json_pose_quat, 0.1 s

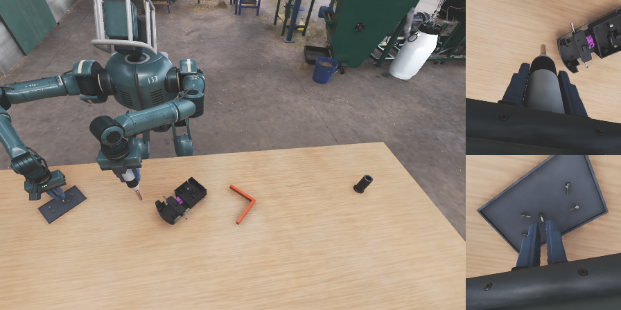R 449 -342 33, 0 0 -100, 39 -92 0, 10. L 547 1 248, 0 0 -100, 1 100 0, 37. Base. Camera 1007 230 863, -64 15 -75, 16 99 6
{"right": {"position": [0.449, -0.342, 0.033], "rotation": [0.001, -0.981, -0.196, -0.002], "gripper": 0.010}, "left": {"position": [0.547, 0.001, 0.248], "rotation": [0.001, -0.005, -1.000, 0.000], "gripper": 0.037}, "base": [0.000, 0.000, 0.000]}

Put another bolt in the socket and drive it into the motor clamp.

{"right": {"position": [0.449, -0.342, 0.019], "rotation": [0.001, -0.980, -0.197, -0.003]}, "left": {"position": [0.546, 0.001, 0.249], "gripper": 0.000}}
